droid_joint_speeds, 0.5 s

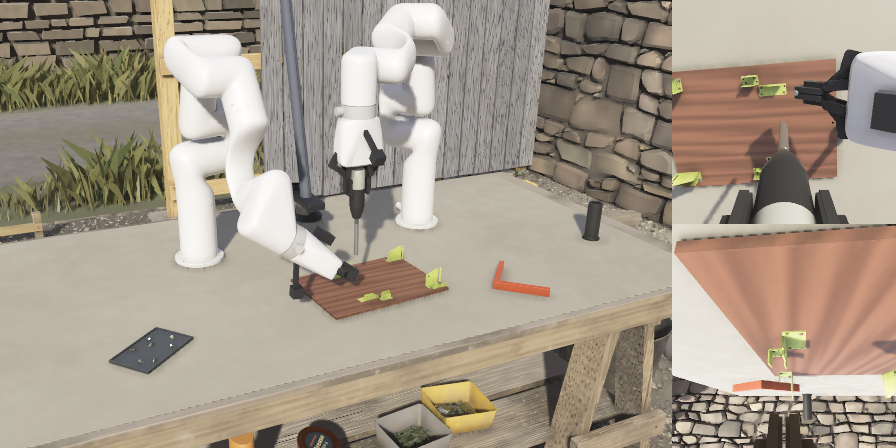R joints 17 14 -7 135 78 57 38, 469 -103 93, 0 81 -58, -100 1 0, 1. L joints 55 12 -9 94 2 74 45, 429 -61 280, 0 0 -100, 0 -100 0, 34. Camera 1772 -748 765, -84 40 -36, 43 91 1

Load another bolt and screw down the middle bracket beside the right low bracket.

[0.03, -0.09, 0.03, 0.10, 0.04, -0.04, -0.01, 1.00, -0.03, 0.00, 0.03, 0.00, -0.01, 0.00, -0.29, 0.78]
